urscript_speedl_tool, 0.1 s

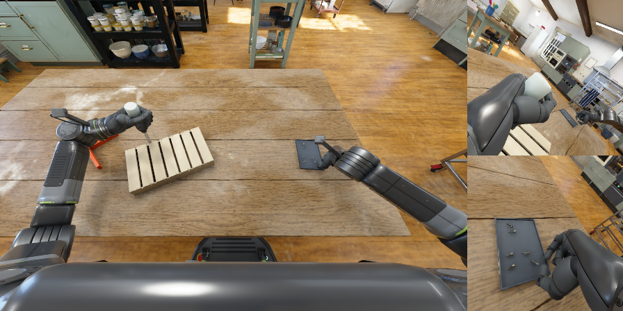R 345 538 302, -13 98 11, 67 0 74, 2, tips 18 34 106, 18 60 108, 7 44 74, -10 40 66, -21 39 59. L -251 360 350, 95 15 -25, -28 20 -94, 0, tips 35 -63 103, 20 -36 71, 6 -35 71, -9 -30 66, -22 -29 65. Base. Head 0 53. Camera 1322, 0 85 53, 100 0 0

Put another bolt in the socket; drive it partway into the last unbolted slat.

speedl(in_tool([0.000, 0.000, 0.000, 0.00, 0.00, 0.00]), a=5) # right
rq_move(248) # right
set_thumb([0.000, 0.000, 0.000]) # right
set_index([0.000, 0.000, 0.000]) # right
set_middle([0.000, 0.000, 0.000]) # right
set_ring([0.000, 0.000, 0.000]) # right
set_little([0.000, 0.000, 0.000]) # right
speedl(in_tool([-0.034, 0.035, 0.096, -0.10, -0.57, 0.15]), a=5) # left
rq_move(255) # left
set_thumb([0.000, 0.000, 0.000]) # left
set_index([0.000, 0.000, 0.000]) # left
set_middle([0.000, 0.000, 0.000]) # left
set_ring([0.000, 0.000, 0.000]) # left
set_little([0.000, 0.000, 0.000]) # left
set_base([0.000, 0.000, 0.00])
set_head([0.00, 0.00])
